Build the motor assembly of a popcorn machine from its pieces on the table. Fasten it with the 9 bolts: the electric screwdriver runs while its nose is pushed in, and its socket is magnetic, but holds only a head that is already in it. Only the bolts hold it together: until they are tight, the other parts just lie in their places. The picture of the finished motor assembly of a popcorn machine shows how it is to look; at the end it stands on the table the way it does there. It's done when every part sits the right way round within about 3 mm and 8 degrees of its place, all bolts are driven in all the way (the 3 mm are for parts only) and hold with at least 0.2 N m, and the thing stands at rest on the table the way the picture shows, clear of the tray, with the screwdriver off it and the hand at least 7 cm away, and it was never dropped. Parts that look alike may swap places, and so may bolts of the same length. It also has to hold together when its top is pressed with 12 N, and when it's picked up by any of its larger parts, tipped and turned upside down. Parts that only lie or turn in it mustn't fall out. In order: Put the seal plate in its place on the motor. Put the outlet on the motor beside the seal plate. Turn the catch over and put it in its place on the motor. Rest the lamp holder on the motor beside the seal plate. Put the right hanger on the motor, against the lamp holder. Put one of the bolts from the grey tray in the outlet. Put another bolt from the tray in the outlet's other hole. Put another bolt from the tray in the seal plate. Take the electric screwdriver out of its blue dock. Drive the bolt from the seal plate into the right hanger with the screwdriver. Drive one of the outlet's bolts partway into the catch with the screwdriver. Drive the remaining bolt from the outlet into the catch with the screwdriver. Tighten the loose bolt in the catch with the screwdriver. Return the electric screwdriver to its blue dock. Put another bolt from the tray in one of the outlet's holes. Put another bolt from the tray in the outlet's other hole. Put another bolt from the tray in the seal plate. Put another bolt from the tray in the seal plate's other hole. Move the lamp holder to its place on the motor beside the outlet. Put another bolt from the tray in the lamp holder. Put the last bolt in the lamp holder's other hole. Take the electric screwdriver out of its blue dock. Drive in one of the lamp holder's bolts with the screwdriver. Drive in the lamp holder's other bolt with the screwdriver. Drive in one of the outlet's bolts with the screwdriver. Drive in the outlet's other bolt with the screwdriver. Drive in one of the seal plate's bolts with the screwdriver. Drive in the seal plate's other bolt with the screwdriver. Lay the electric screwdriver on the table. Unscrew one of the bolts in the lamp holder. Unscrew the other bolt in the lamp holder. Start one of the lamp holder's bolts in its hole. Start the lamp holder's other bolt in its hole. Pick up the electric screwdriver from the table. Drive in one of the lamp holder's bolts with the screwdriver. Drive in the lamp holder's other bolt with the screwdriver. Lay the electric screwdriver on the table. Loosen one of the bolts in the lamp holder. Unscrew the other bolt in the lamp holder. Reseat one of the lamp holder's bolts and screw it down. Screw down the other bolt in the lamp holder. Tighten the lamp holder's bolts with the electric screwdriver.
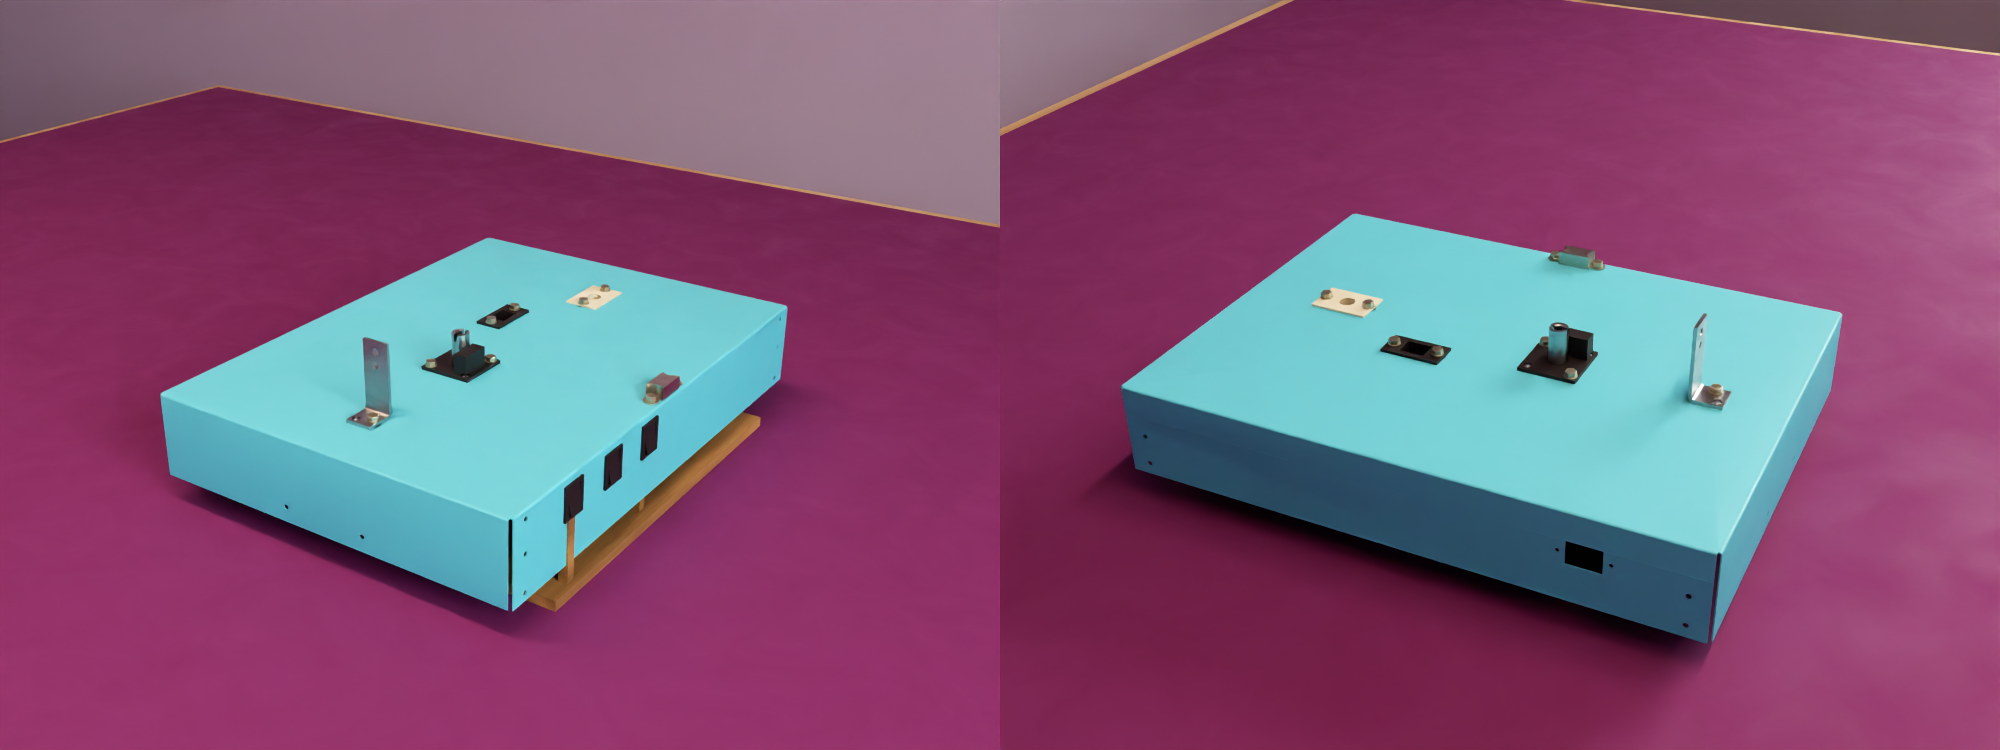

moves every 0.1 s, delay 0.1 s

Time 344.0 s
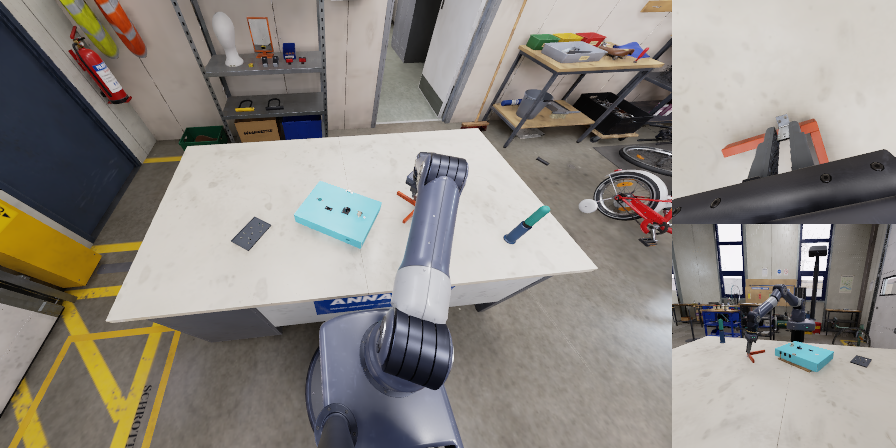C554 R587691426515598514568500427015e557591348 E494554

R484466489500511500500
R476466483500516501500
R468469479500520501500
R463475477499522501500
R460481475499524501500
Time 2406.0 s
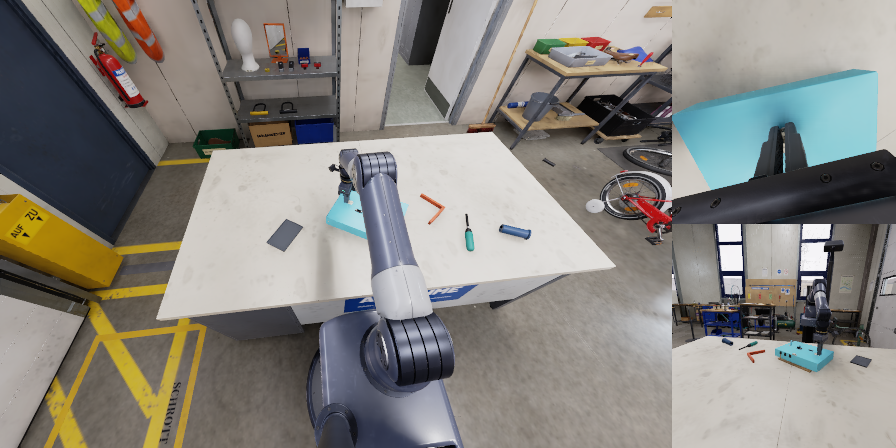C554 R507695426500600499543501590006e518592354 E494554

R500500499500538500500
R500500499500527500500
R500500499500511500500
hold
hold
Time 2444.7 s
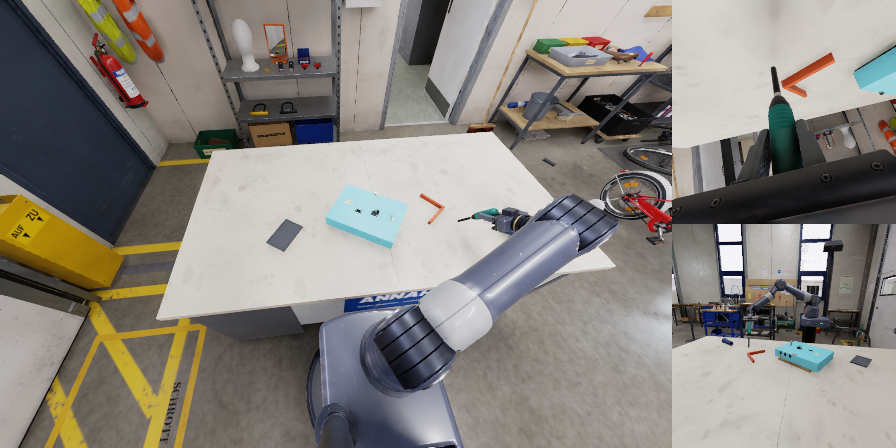C553 R642677388470557576407499464031e605588309 E494554

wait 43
R499500499
R499502500
R499504500
R499504500
R499504500
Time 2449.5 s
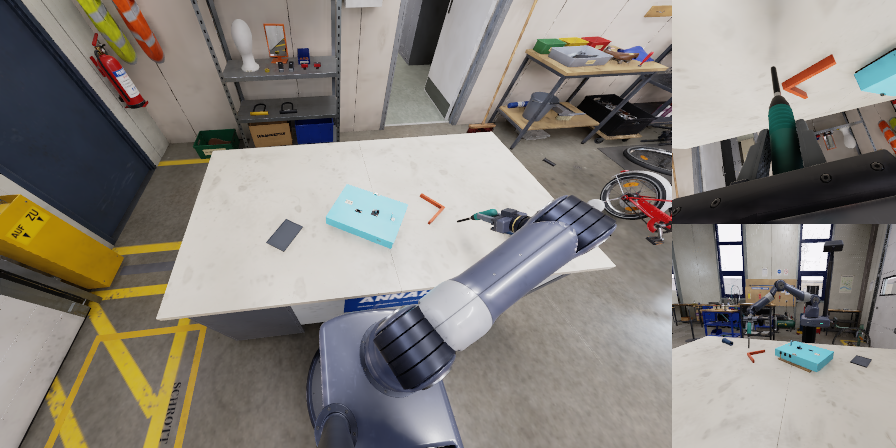C554 R642679388470557576407499464031e605589309 E494554

R499503499
R499502499
R499502499
R499501500
R499501500
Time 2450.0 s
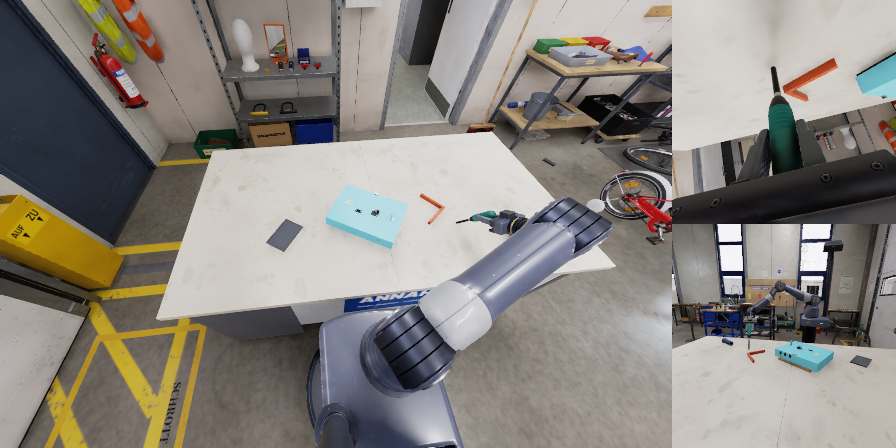C553 R642681388470557576407499464031e605591310 E494554

R499501500
hold
R499500500
R499501499
R499499499
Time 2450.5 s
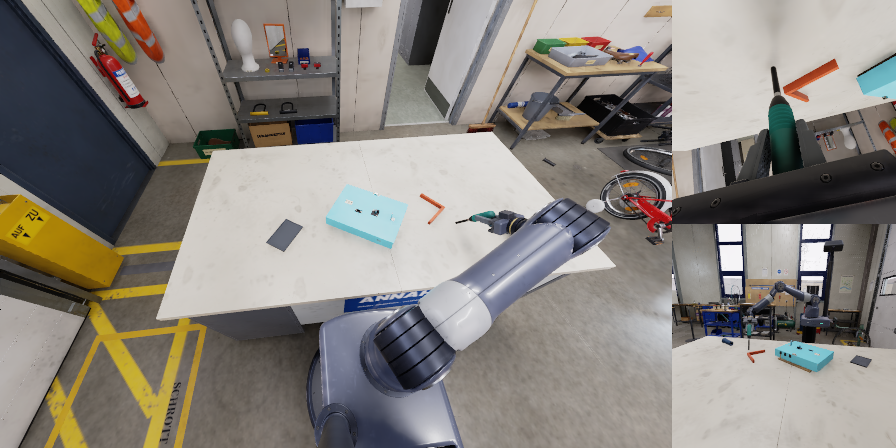C553 R642682389470557577407499464031e606592310 E494554

hold
hold
hold
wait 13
R499498499500500500507
hold
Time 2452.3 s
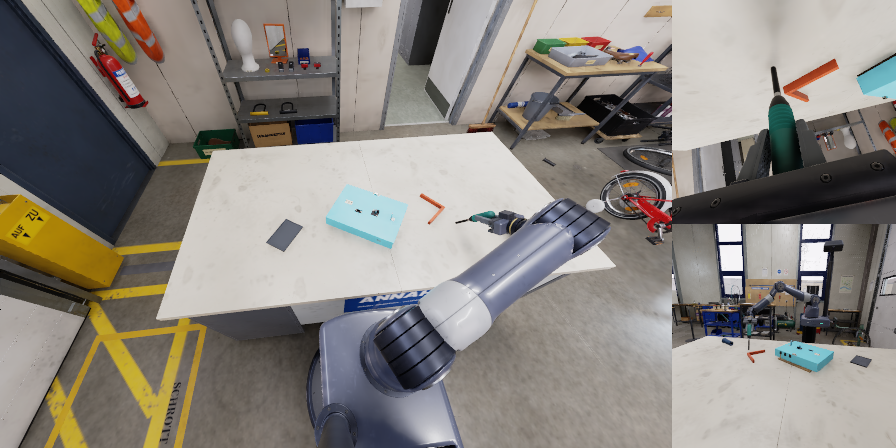C553 R642682389470557577407499464031e605592310 E494554

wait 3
R500499498
R501500497
R501501495
R501502494
R501503494
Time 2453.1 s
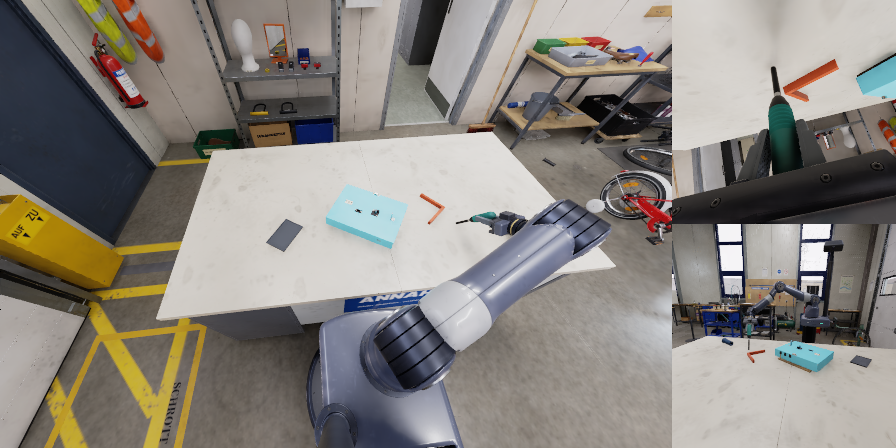C553 R642682387470556577407499464031e606592309 E494554

R500503495
R500503495
R500503495
R501503495
R501503495
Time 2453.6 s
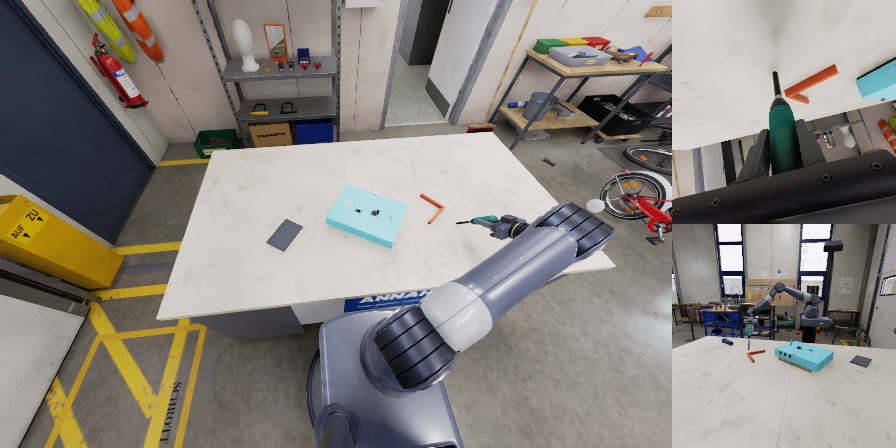C553 R643684385470556578407499465031e607593308 E494554

R501503494
R501503494
R501503495
R501503496
R501504496
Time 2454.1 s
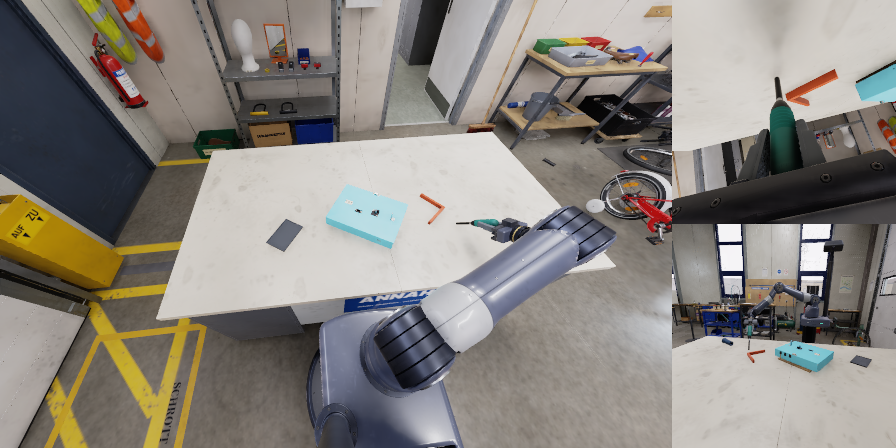C553 R644685383470556577407499464031e608594307 E494554

R501504495
R500504495
R500504495
R500505496
R500504496
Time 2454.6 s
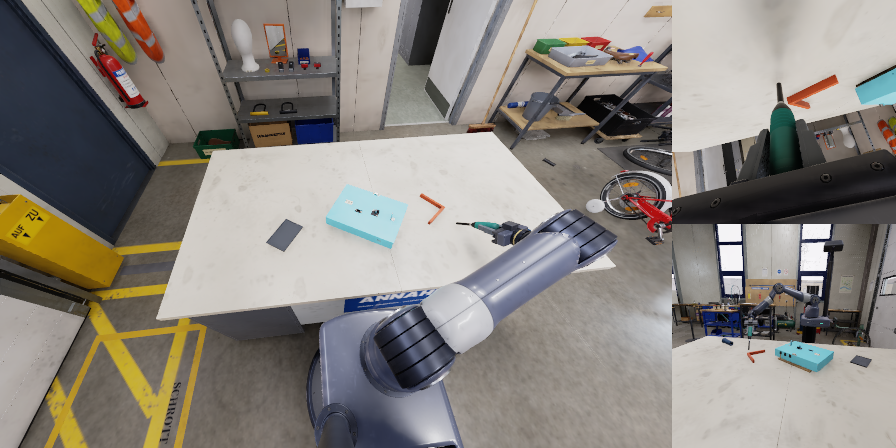C553 R645687381470555578407499465031e609596306 E494554

R500504496
R500504496
R500504495
R500504496
R500504496
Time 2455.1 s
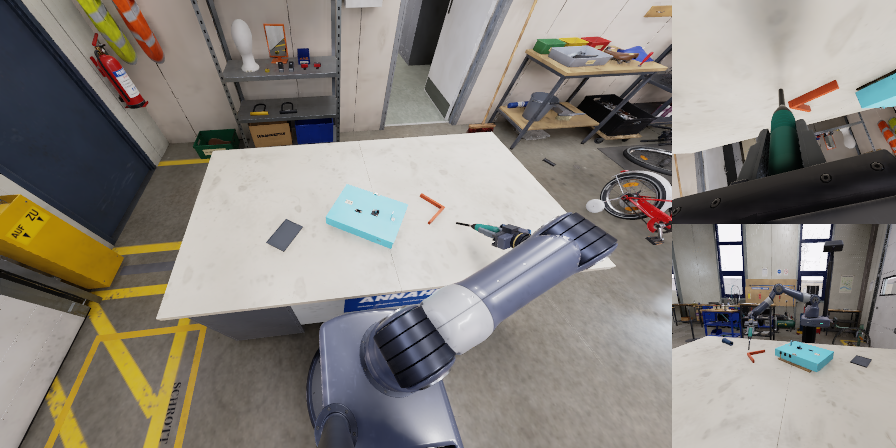C553 R645689379470556578406499465031e610597305 E494554

R501504496
R501504497
R501504496498500499500
R500504497
R500501499
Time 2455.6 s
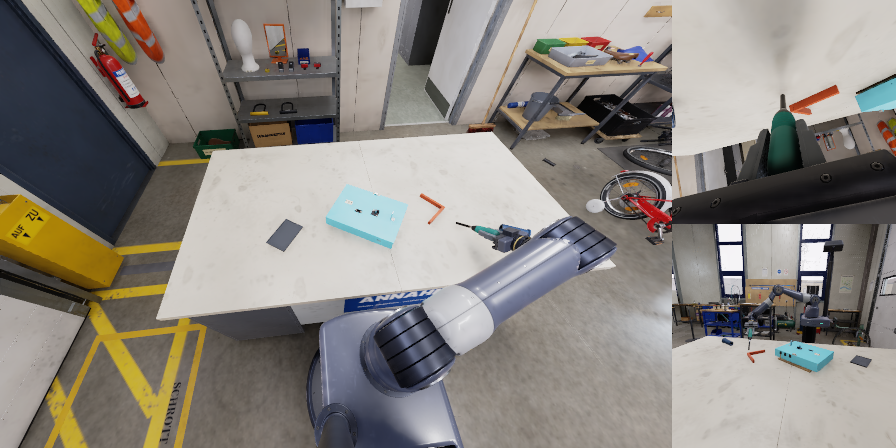C553 R646692377470556577407499465031e611599304 E494554

hold
hold
hold
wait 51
R499500499499500500490
hold
